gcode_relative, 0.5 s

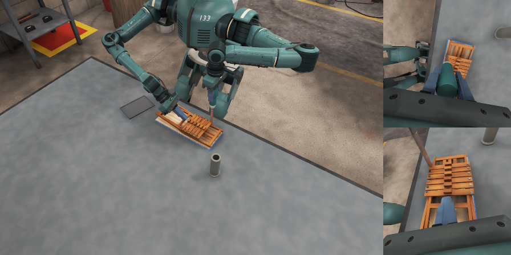R 378 128 809, -13 72 -68, 98 18 0, 0. L 327 243 964, -1 0 -100, 100 1 -1, 34. Base. Camera 1038 621 1704, -53 -37 -76, -57 82 0

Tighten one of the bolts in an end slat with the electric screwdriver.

T1 G91 G1 X0.0 Y0.0 Z0.0 A0.0 B0.0 C0.0 S0.2
T2 G91 G1 X0.7 Y0.1 Z-4.9 A0.0 B0.0 C0.0 S0.0
